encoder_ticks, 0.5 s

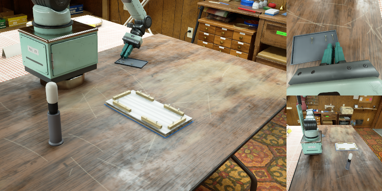R joints -97 81 -10 63 4 87 -20, 3 390 23, 12 -76 -64, -95 -26 14, 11. Camera 1155 -823 655, -57 68 -46, 75 66 5
939,2971,1933,2762,2095,3040,1816,11

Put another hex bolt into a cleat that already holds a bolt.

939,2960,1932,2771,2093,3041,1815,0
